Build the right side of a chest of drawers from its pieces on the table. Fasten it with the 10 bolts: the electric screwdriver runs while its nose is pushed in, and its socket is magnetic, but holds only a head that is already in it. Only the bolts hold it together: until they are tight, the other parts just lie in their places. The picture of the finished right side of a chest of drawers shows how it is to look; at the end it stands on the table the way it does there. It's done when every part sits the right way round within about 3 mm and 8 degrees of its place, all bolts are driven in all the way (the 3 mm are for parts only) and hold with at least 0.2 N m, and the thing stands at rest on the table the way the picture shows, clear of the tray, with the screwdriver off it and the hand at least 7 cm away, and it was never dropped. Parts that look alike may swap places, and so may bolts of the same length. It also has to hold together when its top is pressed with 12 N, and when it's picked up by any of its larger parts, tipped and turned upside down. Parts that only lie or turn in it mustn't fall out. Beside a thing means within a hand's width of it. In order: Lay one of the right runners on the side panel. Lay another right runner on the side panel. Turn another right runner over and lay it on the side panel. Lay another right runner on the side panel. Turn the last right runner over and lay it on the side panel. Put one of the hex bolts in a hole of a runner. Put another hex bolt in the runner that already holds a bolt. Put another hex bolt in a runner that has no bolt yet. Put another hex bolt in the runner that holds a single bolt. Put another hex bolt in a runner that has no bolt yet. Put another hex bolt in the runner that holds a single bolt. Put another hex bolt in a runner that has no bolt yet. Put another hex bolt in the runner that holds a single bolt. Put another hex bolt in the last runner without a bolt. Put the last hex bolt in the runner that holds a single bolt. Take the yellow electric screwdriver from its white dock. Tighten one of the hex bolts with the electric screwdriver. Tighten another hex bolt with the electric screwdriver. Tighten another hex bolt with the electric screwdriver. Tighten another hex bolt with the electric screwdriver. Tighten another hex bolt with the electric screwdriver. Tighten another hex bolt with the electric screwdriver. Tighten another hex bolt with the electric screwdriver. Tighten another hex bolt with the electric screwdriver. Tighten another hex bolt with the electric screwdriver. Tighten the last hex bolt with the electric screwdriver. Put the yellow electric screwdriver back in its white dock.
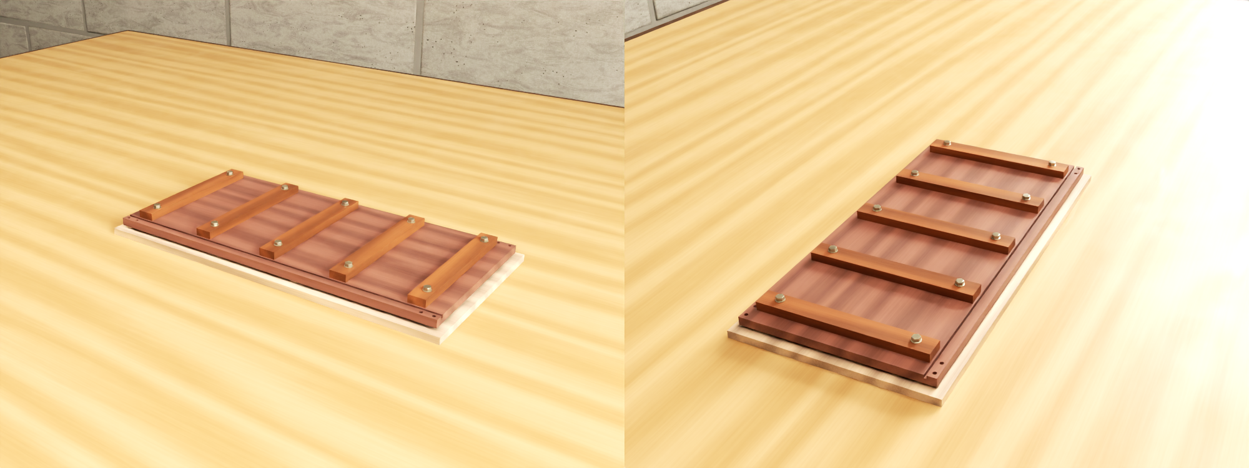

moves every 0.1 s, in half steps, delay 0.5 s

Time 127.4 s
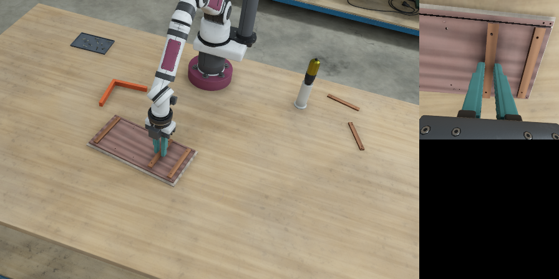C548 R484747454497600499588502453014

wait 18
R500502500
R500504500
R502506499499500503500
R502508499
R499508498
R499506498500498500500
R500504500
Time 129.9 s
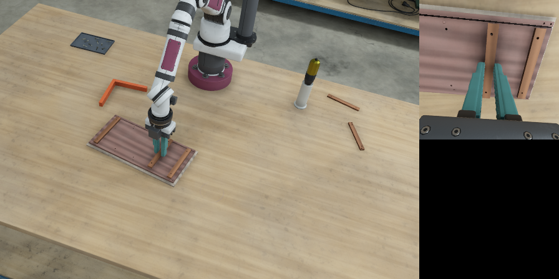C548 R484748454497600499588502453014

hold
hold
hold
hold
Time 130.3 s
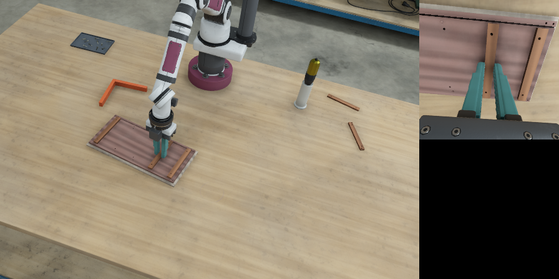C548 R484749454496600499588503453014

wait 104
R500502500500500500516
hold
hold
hold
hold
hold
R503488501500498500500
R506470504500492500500
